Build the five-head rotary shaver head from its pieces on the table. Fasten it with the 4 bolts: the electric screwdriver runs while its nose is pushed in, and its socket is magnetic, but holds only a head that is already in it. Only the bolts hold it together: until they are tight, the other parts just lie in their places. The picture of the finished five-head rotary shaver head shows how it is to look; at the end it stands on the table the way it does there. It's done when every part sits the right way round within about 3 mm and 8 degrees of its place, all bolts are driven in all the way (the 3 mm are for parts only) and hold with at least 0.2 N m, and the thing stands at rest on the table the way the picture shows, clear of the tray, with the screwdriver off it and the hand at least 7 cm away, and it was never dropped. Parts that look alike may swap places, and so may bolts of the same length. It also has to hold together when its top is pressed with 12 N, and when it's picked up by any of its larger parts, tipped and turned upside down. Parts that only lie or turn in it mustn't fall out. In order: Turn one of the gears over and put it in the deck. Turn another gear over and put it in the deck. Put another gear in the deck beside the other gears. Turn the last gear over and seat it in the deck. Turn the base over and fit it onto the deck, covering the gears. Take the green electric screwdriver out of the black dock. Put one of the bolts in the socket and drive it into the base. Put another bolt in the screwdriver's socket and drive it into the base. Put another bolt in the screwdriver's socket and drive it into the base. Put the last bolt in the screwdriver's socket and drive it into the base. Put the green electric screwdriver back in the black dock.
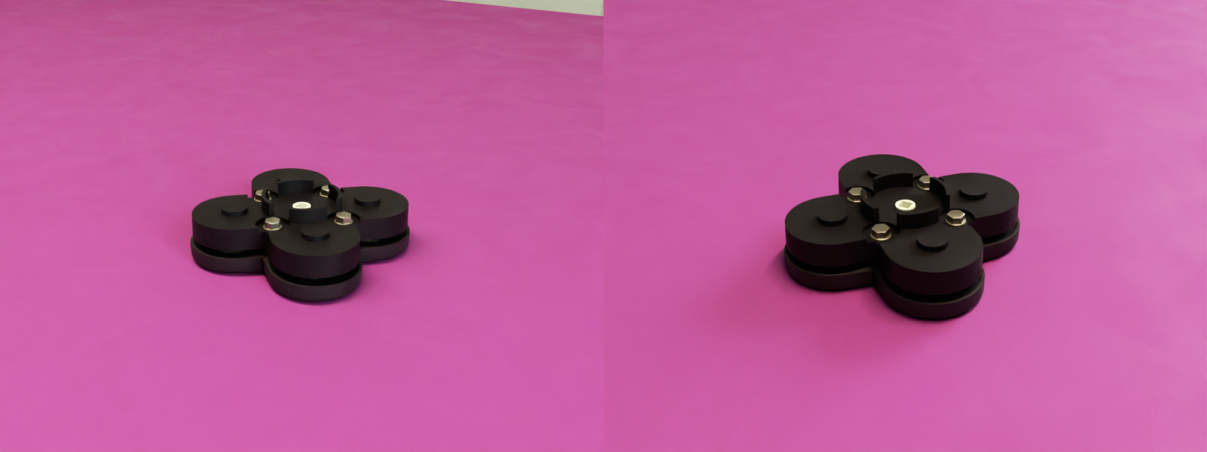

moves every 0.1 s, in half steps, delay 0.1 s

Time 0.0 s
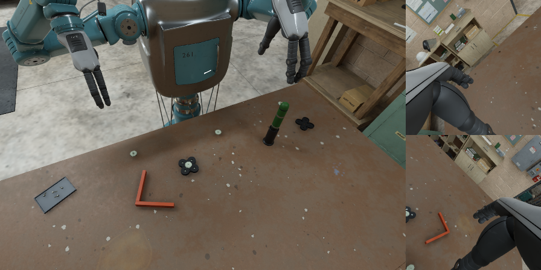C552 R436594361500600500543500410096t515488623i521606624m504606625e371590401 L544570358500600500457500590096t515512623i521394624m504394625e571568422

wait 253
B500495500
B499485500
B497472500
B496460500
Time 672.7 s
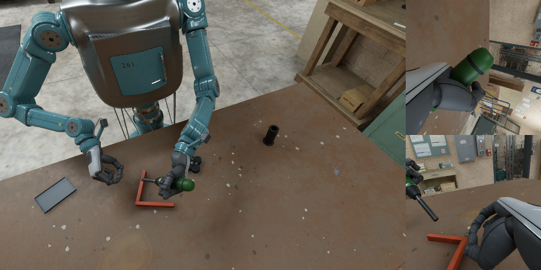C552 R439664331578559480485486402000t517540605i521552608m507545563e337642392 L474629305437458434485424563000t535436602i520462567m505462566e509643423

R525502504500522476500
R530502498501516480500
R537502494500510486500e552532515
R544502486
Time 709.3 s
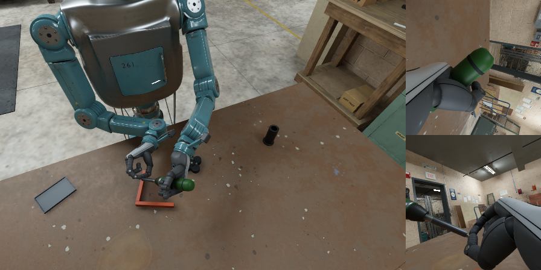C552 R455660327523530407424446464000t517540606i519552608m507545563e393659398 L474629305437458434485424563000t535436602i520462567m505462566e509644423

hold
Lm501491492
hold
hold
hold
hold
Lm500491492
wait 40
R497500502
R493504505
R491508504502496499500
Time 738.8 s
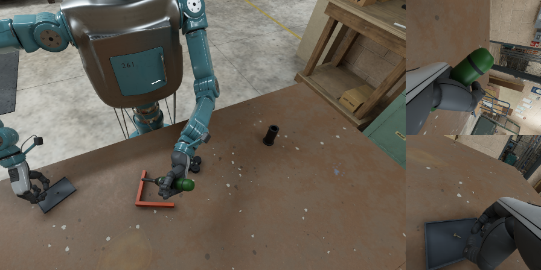C552 R371680324531595503510500401000t517536607i518558608m506544574e315585383 L474629305437458434485424563000t535436602i520462567m505462566e509644423

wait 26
Lm501491491
hold
hold
Lm500491492
hold
hold
hold
hold
hold
hold
hold
hold
hold
hold
hold
hold
hold
hold
hold
Lm500490493
hold
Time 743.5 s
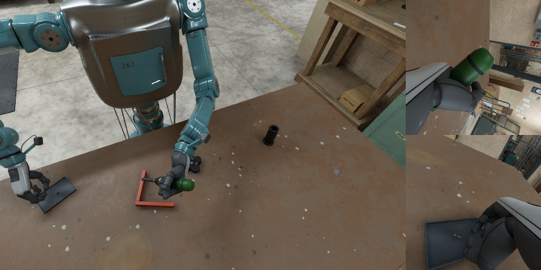C552 R371680324531595503510500401000t517536607i518558608m506543574e315585383 L474629305437458434485424563000t535436602i520462567m505462565e509644423

R500500500500498500500t500501500i500498500
R504498499502488499500t501502499i501498499m500500499
R509494499502476499500t501504498i501496498m500500497 Lm501491492
R508494497500478500500t500501500i500499500m500501500
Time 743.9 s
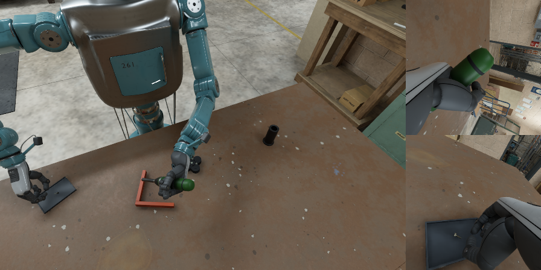C552 R372680324531595505514500401000t517537606i519557608m506543574e316585382 L474629305437458434485424563000t535436602i520462567m505462566e509644423

Rm500500501
hold
R500500500i500501500
hold
Lm500491492
hold
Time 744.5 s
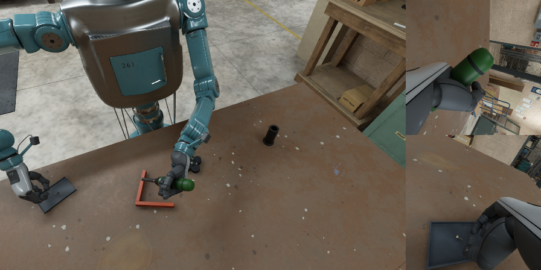C552 R373680324530595508523500403000t518538606i519557608m506543574e316584381 L474629305437458434485424563000t535436602i520462567m505462566e509644423

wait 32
Li502492492
hold
hold
hold
hold
Li501492491
hold
Lm501491491
hold
hold
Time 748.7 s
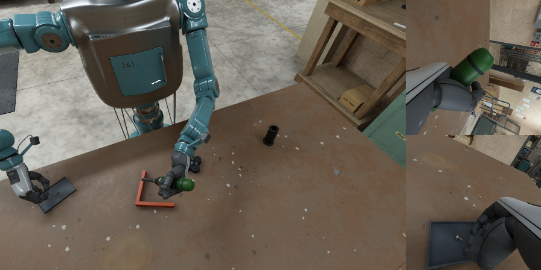C552 R373680324530595508523500403000t518538606i519557608m506543574e316584381 L474629305437458434485424563000t535436602i520462567m506462566e509644423

Lm500491492
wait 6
R501500502
R507510503
R515518504
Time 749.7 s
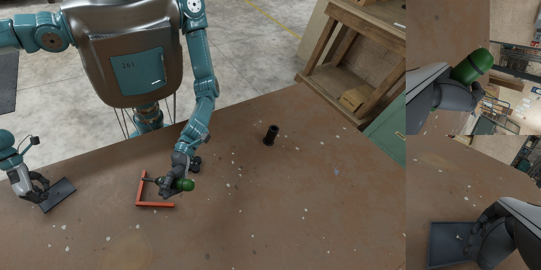C552 R373680324530595507524500403000t518538606i519557608m506543574e316584381 L474629305437458434485424563000t535436602i520462567m506462565e509644423

R515520504
R512518504
R507514503
R503512500
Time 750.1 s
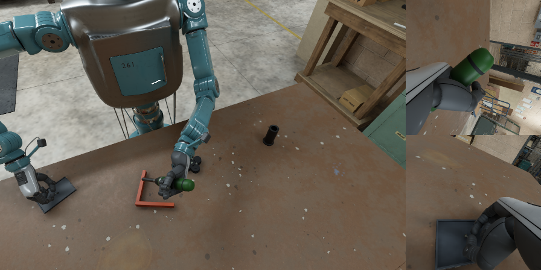C552 R376684325531595508523500403000t518538606i519557608m506543574e316590382 L474629305437458434485424563000t535436602i520462567m506462565e509644423

R500512500
R500510500
hold
Rt500499500
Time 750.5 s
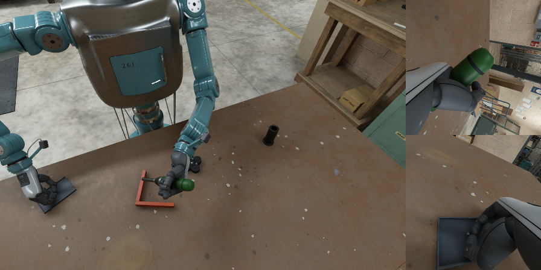C552 R376686325531595507524500403000t518538606i519557608m506543574e316593382 L474629305437458434485424563000t535436602i520462567m506462565e509644423

hold
hold
Rt500499501
hold
Ri499500501
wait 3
Li501492491
Lm500490493
Rt500499501
hold
Lm500491492
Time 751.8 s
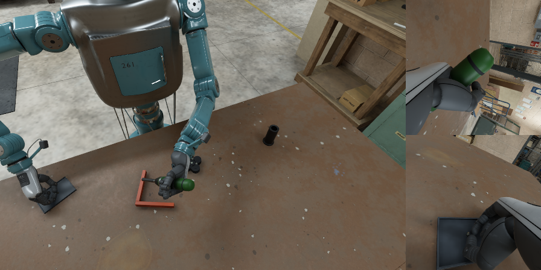C552 R376686325531595507524500403000t518537606i519556608m506543574e316593382 L474629305437458434485424563000t535436602i520462567m505462566e509644423

Rt500504500i501495500
hold
Rt500504500
Rt500499500i500499500
R500500500t500501498i500498498m500500499
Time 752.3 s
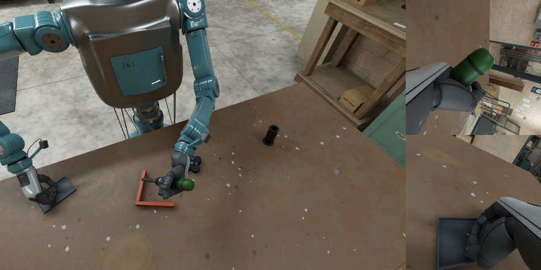C552 R376686325531595507523500403000t518540607i519553608m506543574e316593382 L474629305437458434485424563000t535436602i520462567m505462566e509644423

R500494500t500504497i500496497m500500497 Lm501491492
R500488500t501505497i501495497
R500484500m500500497
R500482500m500500497
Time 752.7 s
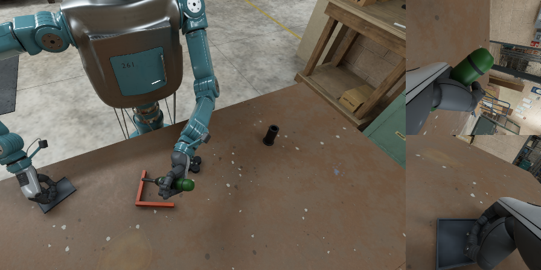C552 R376685325530595508523500403000t518540606i519552608m506543572e316592382 L474629305437458434485424563000t535436602i520462567m505462566e509644423

R501482502m500500497
R498486501m500500497
R498494501m500500497
Rm500500497 Li502492491
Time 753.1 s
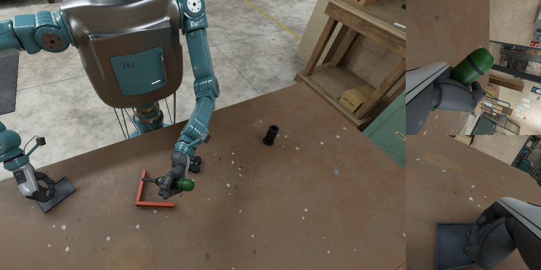C552 R376681325530595507523500403000t518540606i520552608m506543568e316588381 L474629305437458434485424563000t535436602i520462567m506462566e509644423

Rm500500497
hold
Rm500501498
hold
Rm500501499 Li501492491
Lm500491492
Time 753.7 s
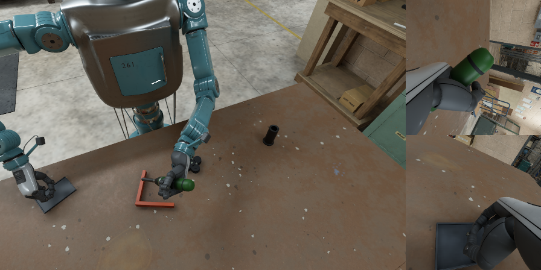C552 R376681325530595508523500403000t518540606i519552608m506545563e316588381 L474629305437458434485424563000t535436602i520462567m506462566e509644423

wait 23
Lm501491491
hold
hold
Lm500491492
hold
hold
hold
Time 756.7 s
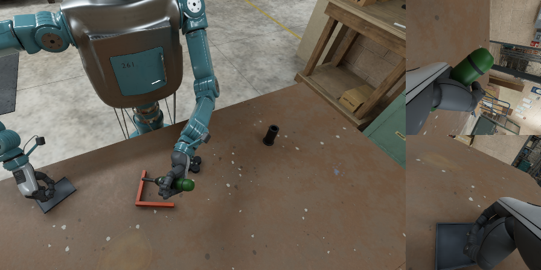C552 R376681325530595508523500403000t518540606i519552608m506545563e316588381 L474629305437458434485424563000t535436602i520462567m505462565e509644423

hold
R503496500
R513478501498502497500
R527466503497506492500
R553468506497512482500
R579478511496516473500
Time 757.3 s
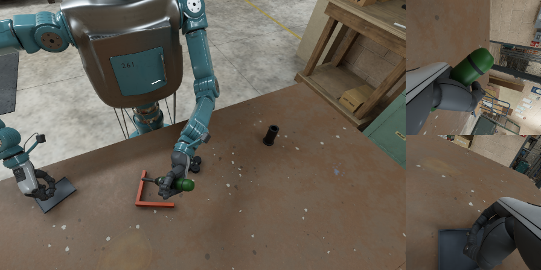C552 R379677325533594506522498402000t518540606i520552608m506545563e316585382 L474629305437458434485424563000t535436602i520462567m505462565e509644423

R590482513494520470500
R589482516492520471500
R589482516494520470500
R592484513494520470500
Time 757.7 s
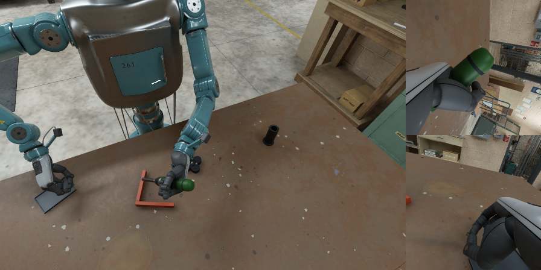C552 R397673327551586496507491401000t518540606i520552608m506545563e316595382 L474629305437458434485424563000t535436602i520462567m505462565e509644423

R592486513494518470500e528594498
R592484513494518470500
R592484513492520471500
R592486513492520471500
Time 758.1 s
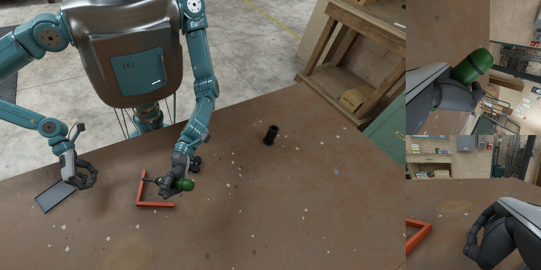C552 R418669329567572484491487401000t518540606i520552608m506545563e322615381 L474629305437458434485424563000t535436602i520462567m505462565e509644423

R590486513494520470500e570604517
R587486509495518472500
R581490504495514479500
R572496498497510485500
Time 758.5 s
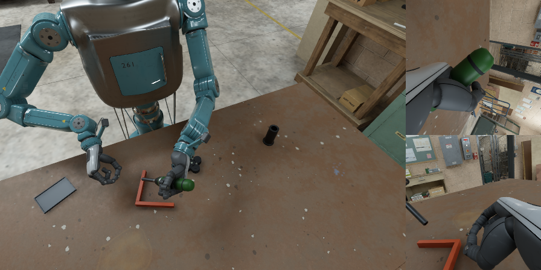C552 R437665331578556470474486405000t518540606i520552608m506545563e336637385 L474629305437458434485424563000t535436602i520462567m505462565e509643423

R562498491
R550502487 Lm500490493
R528502490e526510489
hold
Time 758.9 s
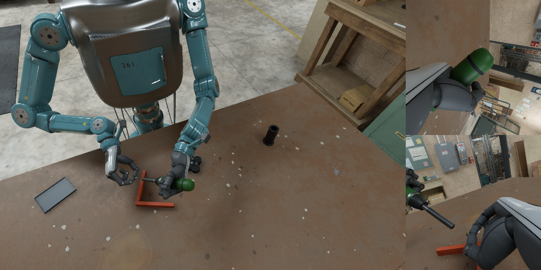C552 R451664329580550466468487406000t518540606i520552608m506545563e350647385 L474629305437458434485424563000t535436602i520462567m505462566e509643423

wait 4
Lm501491492
hold
hold
Lm500491492
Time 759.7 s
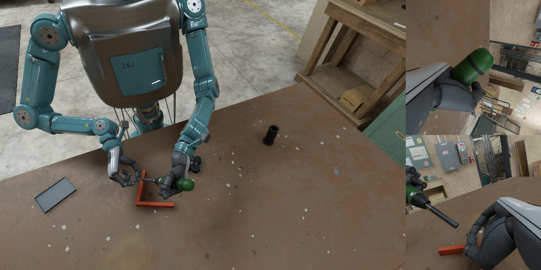C552 R452664329580550466469487406000t518540606i520552608m506545563e351648384 L474629305437458434485424563000t535436602i520462567m506462566e509644423

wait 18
Lm501491491
hold
hold
Lm500491492
hold
hold
hold
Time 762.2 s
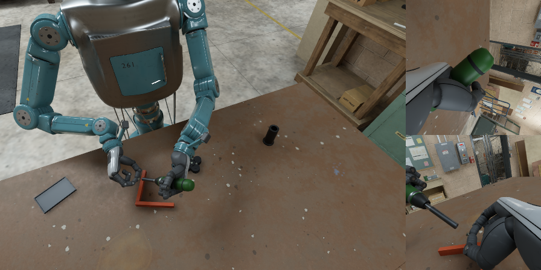C552 R452664329580550466469487406000t518540606i520552608m506545563e351648384 L474629305437458434485424563000t535436602i520462567m505462565e509644423

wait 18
R504494499508496497500
R511488495517490493500
R514486492519488492500 Lm500490493
R514488495514492495500
R508490497506496498500
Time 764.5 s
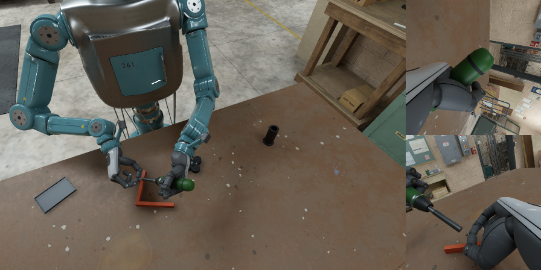C552 R454662328583549475474497404000t518540606i520552608m506545563e350645381 L474629305437458434485424563000t535436602i520462567m505462566e509644423

hold
hold
R500500500
hold
Re510522528
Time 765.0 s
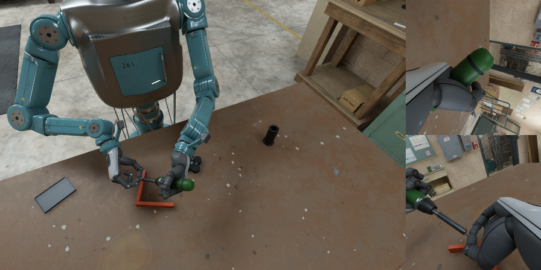C552 R455661328584549478475500403000t518540606i520552608m506545563e351644379 L474629305437458434485424563000t535436602i520462567m505462566e509644423

Lm501491492
hold
R500500500
Lm500491492
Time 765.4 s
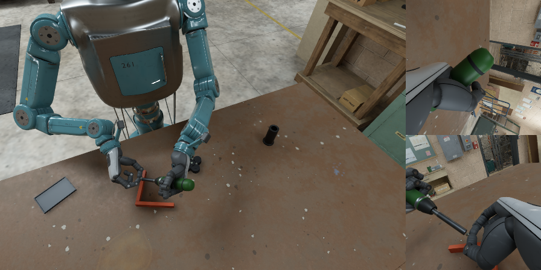C552 R455661328584549478475499403000t518540606i520552608m506545563e352647383 L474629305437458434485424563000t535436602i520462567m506462566e509644423

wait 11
Lm500491491
hold
hold
hold
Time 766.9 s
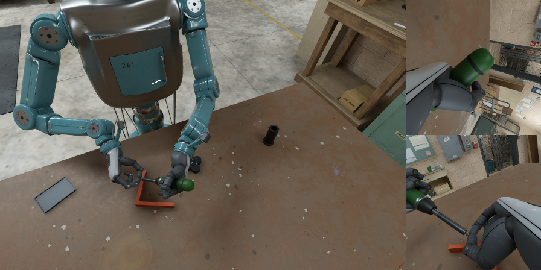C552 R455661328584549478475500403000t518540606i520552608m506545563e352647383 L474629305437458434485424563000t535436602i520462567m505462565e509644423

hold
Lm501491492
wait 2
R503496500498500501500
R504494499
R504496499
R503500498
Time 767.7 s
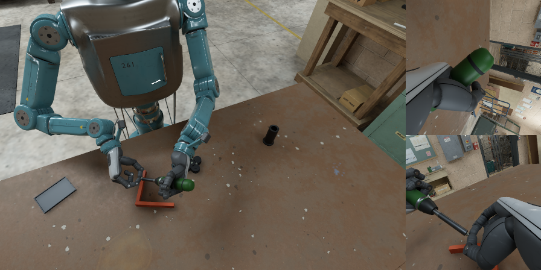C552 R456661328584550478475499403000t518540606i520552608m506545563e352647383 L474629305437458434485424563000t535436602i520462567m506462565e509644423

hold
R503498498 Lm500491492
R502498496
R502500496
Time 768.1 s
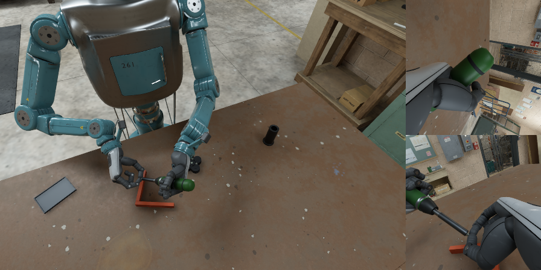C552 R456661327584550478475499403000t518540606i520552608m506545563e353647382 L474629305437458434485424563000t535436602i520462567m506462565e509643423

hold
R500500500503504505500
R500498500515510514500
R501496502522514521500
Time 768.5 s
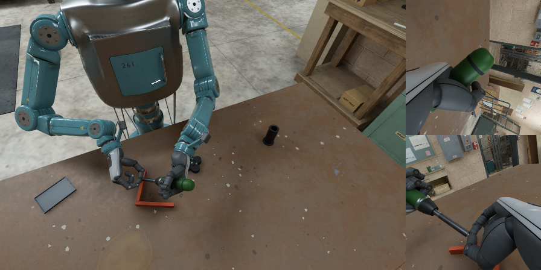C552 R456661327583551478474499403000t518540606i520552608m506545563e354647382 L474629305437458434485424563000t535436602i520462567m505462565e509643423

R502494503524516524500
R501494504521514522500
R502496503513508515500
R501498502
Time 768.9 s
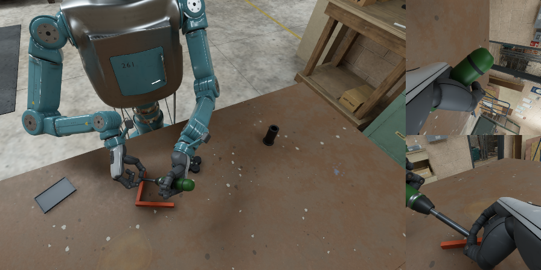C552 R456660327572566479463510407000t518540606i520552608m506545563e363648377 L474629305437458434485424563000t535436602i520462567m505462565e509643423

R497500502
R495502503
hold
R496504501
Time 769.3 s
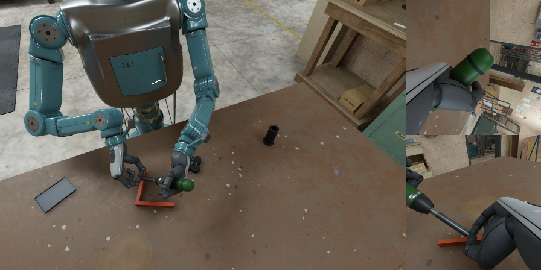C552 R456660328570569479462511408000t518540606i520552608m506545563e364648376 L474629305437458434485424563000t535436602i520462567m505462565e509644423

hold
hold
R498500501
Lm500490493
